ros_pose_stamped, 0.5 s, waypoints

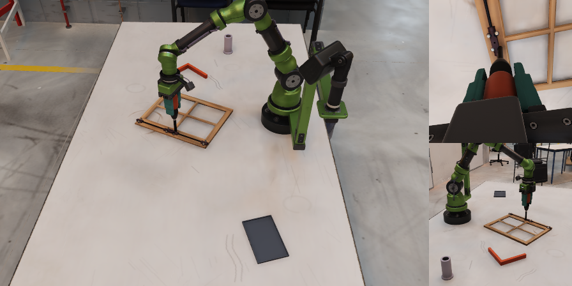R 415 92 126, 0 1 -100, -42 -91 -1, 37. Camera 219 1229 1043, 3 -72 -69, -100 -4 -1
pose: {position: {x: 0.4146, y: 0.0919, z: 0.1262}, orientation: {x: -0.976, y: 0.217, z: 0.003, w: 0.005}}
gripper: {position: 0.0373}

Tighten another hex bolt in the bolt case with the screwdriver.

pose: {position: {x: 0.4138, y: 0.0915, z: 0.1207}, orientation: {x: -0.976, y: 0.217, z: 0.002, w: 0.004}}
gripper: {position: 0.0000}
